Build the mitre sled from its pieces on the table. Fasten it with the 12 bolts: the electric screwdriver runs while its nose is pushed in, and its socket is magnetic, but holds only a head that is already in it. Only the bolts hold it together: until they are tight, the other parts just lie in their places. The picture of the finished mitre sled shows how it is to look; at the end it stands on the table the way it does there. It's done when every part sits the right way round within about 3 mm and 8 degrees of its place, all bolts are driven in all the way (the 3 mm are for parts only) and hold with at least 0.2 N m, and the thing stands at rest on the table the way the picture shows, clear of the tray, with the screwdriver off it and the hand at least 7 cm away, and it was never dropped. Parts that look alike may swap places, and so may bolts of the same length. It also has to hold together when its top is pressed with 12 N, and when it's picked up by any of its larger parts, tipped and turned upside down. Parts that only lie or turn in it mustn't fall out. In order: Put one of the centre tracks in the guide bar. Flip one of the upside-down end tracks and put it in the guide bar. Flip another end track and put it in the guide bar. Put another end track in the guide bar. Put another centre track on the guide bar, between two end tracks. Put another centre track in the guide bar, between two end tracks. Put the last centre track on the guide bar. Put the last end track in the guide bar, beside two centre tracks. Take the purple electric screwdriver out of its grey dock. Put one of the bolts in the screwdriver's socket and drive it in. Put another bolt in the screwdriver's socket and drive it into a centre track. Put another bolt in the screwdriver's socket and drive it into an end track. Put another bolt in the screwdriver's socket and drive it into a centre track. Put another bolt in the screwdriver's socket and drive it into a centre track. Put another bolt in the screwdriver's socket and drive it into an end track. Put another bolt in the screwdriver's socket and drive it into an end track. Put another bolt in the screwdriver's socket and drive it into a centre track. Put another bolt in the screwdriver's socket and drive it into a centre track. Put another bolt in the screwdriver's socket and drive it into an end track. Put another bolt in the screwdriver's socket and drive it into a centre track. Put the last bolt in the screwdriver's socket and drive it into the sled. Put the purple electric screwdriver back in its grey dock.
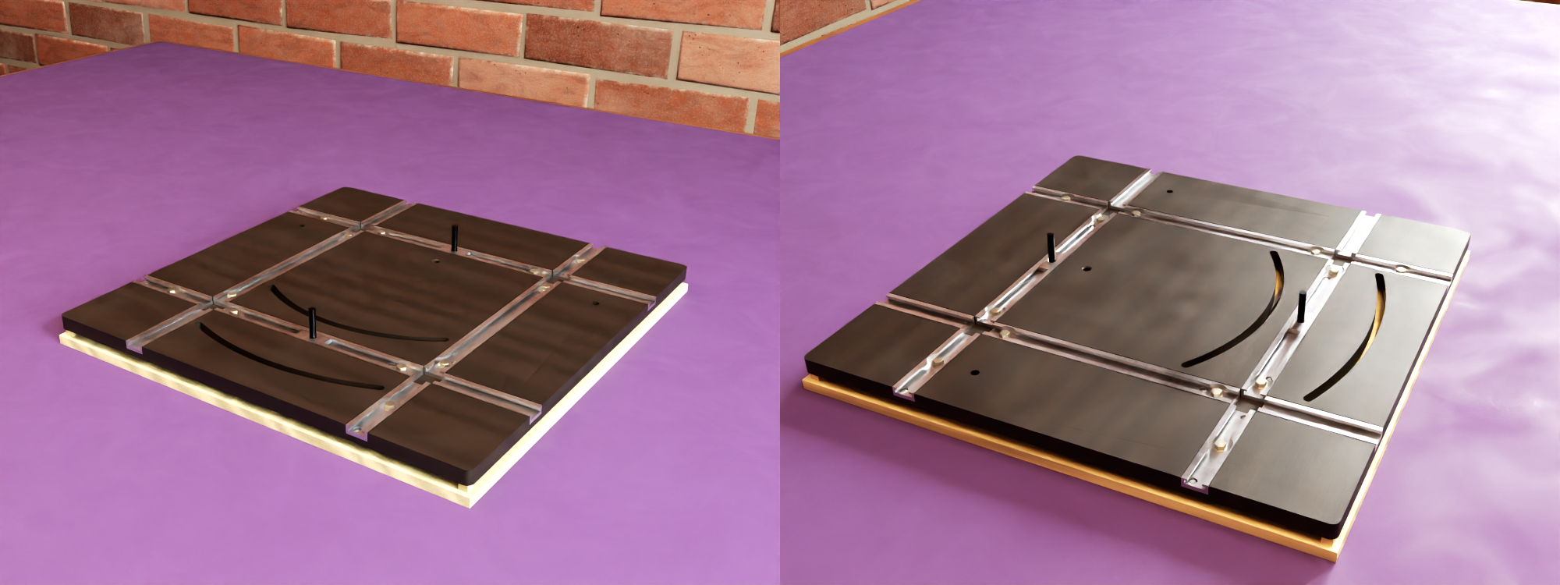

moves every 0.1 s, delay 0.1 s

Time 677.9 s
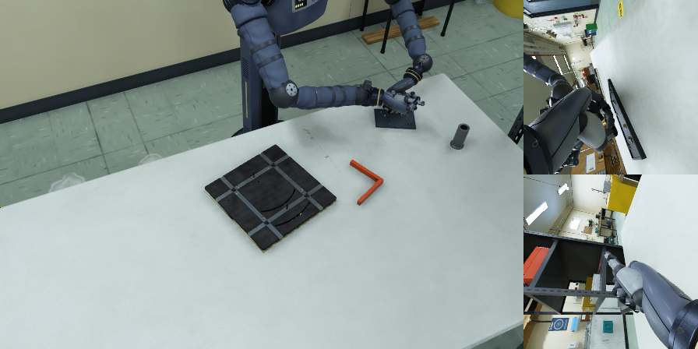C550 R636791585588465531542534416000t565595580i522533564m505530559r488526553l472540572e516775564 L624835605499550414600500499000t518460606i519448608m506456568r490459561l479460554e629775712

R500500500501500500500 L499499500t500496498i501505497m500500498r500499498l500500499
L498499499m500500497l500499498
L498498498t500495498r500499497
L498498497i501505497m500500497r500499497l500499498
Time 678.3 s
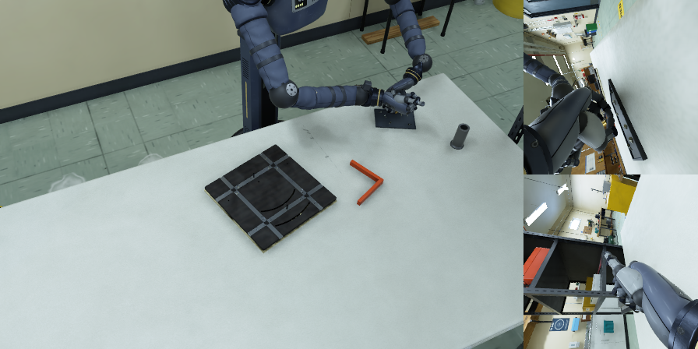C550 R636791585588464530543534416000t565595580i522533564m505530559r488526553l472540572e516775565 L623834604499550414600500499000t518460606i519448608m507456566r490458559l479459553e629775712

L499498497m500499498
L499497498m500499498
L499497498
L499498497
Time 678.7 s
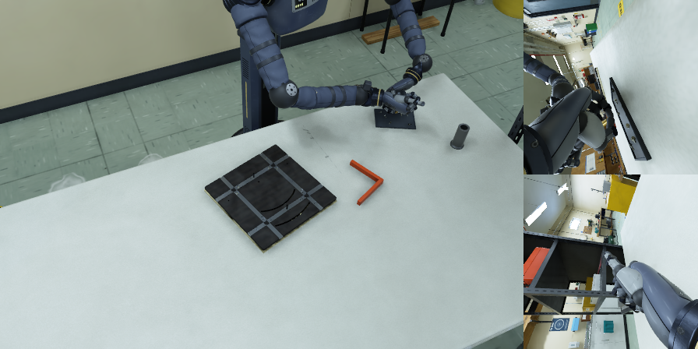C550 R636791585588465530543534416000t565595580i522533564m505530559r489526553l472540572e516775564 L623834603499551414600500499000t518460606i520448608m507455563r490457557l478458551e629775712

L499499497m500500499r499500499
L499500497
L499500497
L499500498
